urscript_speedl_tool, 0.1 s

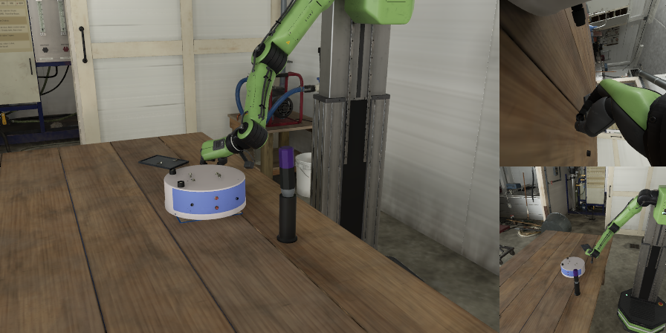R -123 475 1480, -13 70 70, -99 -13 -6, 5, tips 15 33 124, 16 62 125, 6 45 66, -10 42 59. Base. Camera 508, 0 31 95, 100 1 0

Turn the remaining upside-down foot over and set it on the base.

speedl(in_tool([-0.032, 0.094, 0.013, -0.39, 0.36, -0.37]), a=5)
rq_move(255)
set_thumb([0.000, 0.000, 0.000])
set_index([0.000, 0.000, 0.000])
set_middle([0.000, 0.000, 0.000])
set_ring([0.000, 0.000, 0.000])
set_base([0.000, 0.000, 0.00])
